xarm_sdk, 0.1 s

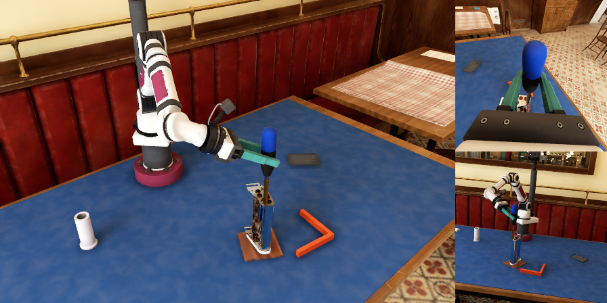R 382 -358 315, 85 28 -44, 32 -95 0, 34. Camera 354 -1134 804, -8 85 -52, 100 9 0
arm.set_servo_cartesian([382.4, -358.0, 314.8, 179.9, -64.0, 18.4])
arm.set_gripper_position(365)

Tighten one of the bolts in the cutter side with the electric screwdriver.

arm.set_servo_cartesian([382.3, -358.1, 313.8, 180.1, -64.2, 18.3])
arm.set_gripper_position(0)
